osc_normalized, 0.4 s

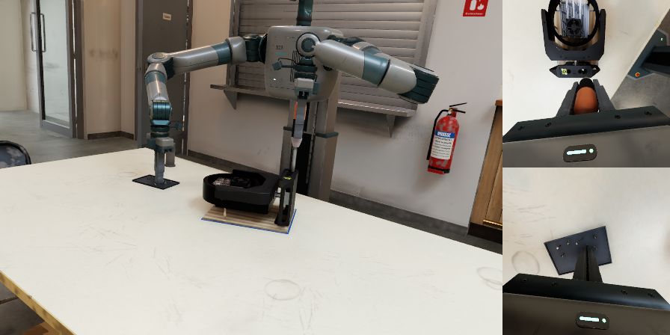R 637 -200 16, 0 1 -100, 24 97 1, 2. L 528 303 269, 0 -1 -100, -84 -55 0, 35. Base. Camera 1597 917 475, -78 -57 -26, -60 79 8

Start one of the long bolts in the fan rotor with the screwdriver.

[0.000, 0.000, 0.000, 0.000, 0.000, 0.000, 1.00, 0.000, 0.000, 0.000, 0.000, 0.000, 0.000, 0.60, 0.000, 0.000, 0.000]
